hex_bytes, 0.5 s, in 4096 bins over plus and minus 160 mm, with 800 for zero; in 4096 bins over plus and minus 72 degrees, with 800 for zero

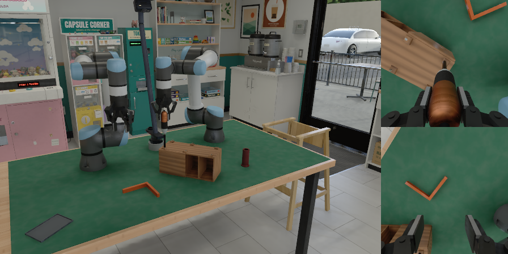R -309 427 1266, 0 100 0, -94 0 33, 55. L -134 439 1478, -1 100 0, -98 -1 -19, 33. Camera 758, 0 32 95, 100 0 0

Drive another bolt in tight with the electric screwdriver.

8008008008008008005B680180180A800800800FF4
